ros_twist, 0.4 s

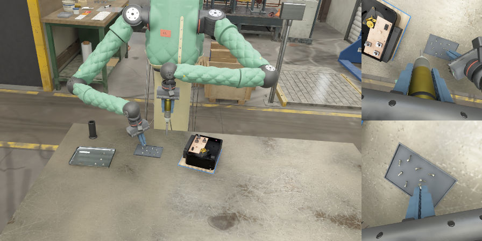R 641 -110 52, 1 29 -96, 62 -75 -22, 2. L 644 15 268, 0 0 -100, 0 -100 0, 34. Base. Camera 2036 102 1041, -86 -1 -51, -4 100 5

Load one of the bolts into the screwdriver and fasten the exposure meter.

right_twist: {linear: {x: 0.005, y: 0.086, z: 0.044}, angular: {x: 1.10, y: -0.47, z: 0.73}}
right_gripper: {position: 0.000}
left_twist: {linear: {x: 0.000, y: 0.000, z: 0.000}, angular: {x: 0.00, y: 0.00, z: 0.00}}
left_gripper: {position: 0.001}
cmd_vel: {linear: {x: 0.000, y: 0.000}, angular: {z: 0.000}}
